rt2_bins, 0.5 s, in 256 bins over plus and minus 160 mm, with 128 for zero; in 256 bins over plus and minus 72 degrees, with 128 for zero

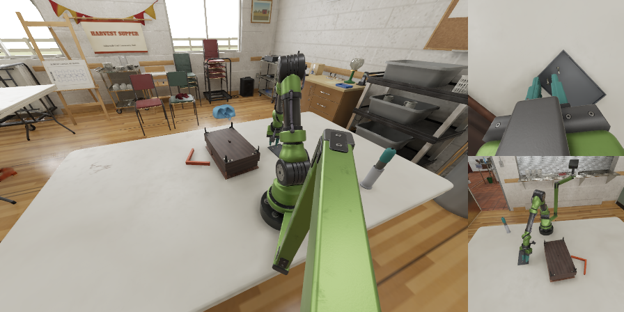R 136 -420 45, 7 -34 -94, -98 -21 0, 24. Camera 16 421 561, 33 -73 -60, -91 -41 0

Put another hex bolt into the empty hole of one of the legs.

0 127 127 110 128 127 128 228
